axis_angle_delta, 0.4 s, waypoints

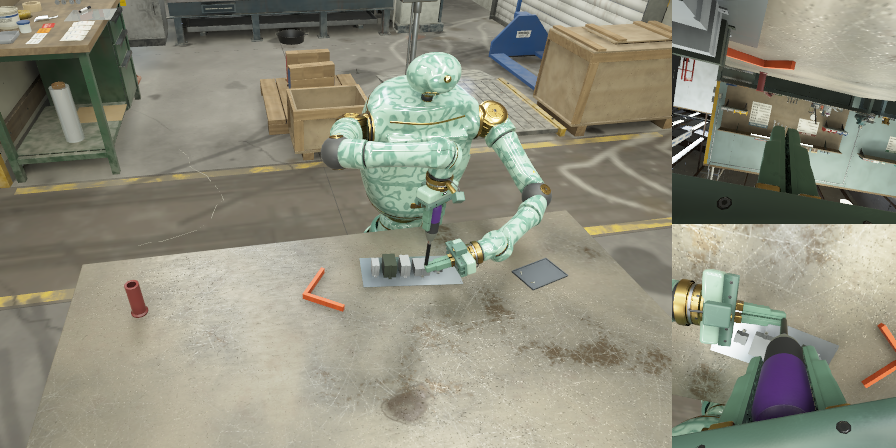R 550 -118 274, 0 0 -100, 45 -89 0, 37. L 550 -107 113, 2 -98 -21, 100 2 0, 2. Base. Camera 1588 -603 1090, -79 17 -59, 20 98 1

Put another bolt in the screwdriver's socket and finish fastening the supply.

right position: 0.0 0.0 0.0; rotation: 0.00 0.01 1.00 3.5; gripper: 2.0
left position: 0.0 0.0 0.0; gripper: 0.0
base: 0.0 0.0 0.0
